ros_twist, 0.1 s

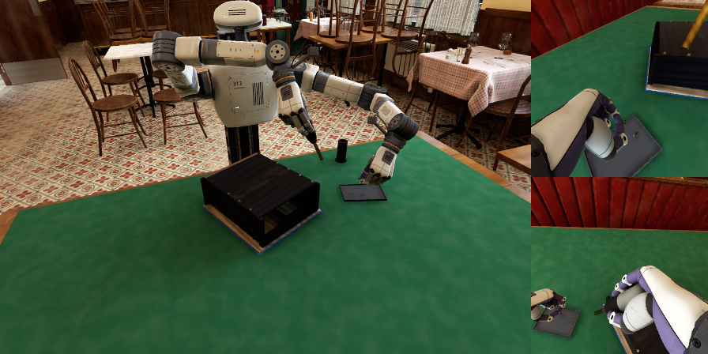R 578 69 1050, 4 46 -89, 89 -41 -17, 25, tips 15 23 124, 24 62 126, 6 65 125, -11 44 56, -22 41 51. L 607 259 829, -33 -37 -87, -84 54 9, 0, tips 18 -39 106, 19 -51 107, 7 -45 65, -10 -43 57, -22 -42 52. Base. Camera 1362 -283 1441, -81 22 -55, 29 96 -4

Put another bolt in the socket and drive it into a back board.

right_twist: {linear: {x: 0.066, y: 0.206, z: -0.021}, angular: {x: 0.36, y: -0.03, z: 0.28}}
right_gripper: {position: 0.010}
right_thumb: {thumb_x: 0.000, thumb_y: 0.000, thumb_z: 0.000}
right_index: {index_x: 0.000, index_y: 0.000, index_z: 0.000}
right_middle: {middle_x: 0.000, middle_y: 0.000, middle_z: 0.000}
right_ring: {ring_x: 0.000, ring_y: 0.000, ring_z: 0.000}
right_little: {little_x: 0.000, little_y: 0.000, little_z: 0.000}
left_twist: {linear: {x: -0.005, y: 0.010, z: 0.029}, angular: {x: -0.35, y: 0.36, z: 0.49}}
left_gripper: {position: 0.000}
left_thumb: {thumb_x: 0.000, thumb_y: 0.000, thumb_z: 0.000}
left_index: {index_x: 0.000, index_y: 0.000, index_z: 0.000}
left_middle: {middle_x: 0.000, middle_y: 0.000, middle_z: 0.000}
left_ring: {ring_x: 0.000, ring_y: 0.000, ring_z: 0.000}
left_little: {little_x: 0.000, little_y: 0.000, little_z: 0.000}
cmd_vel: {linear: {x: 0.000, y: 0.000}, angular: {z: 0.00}}
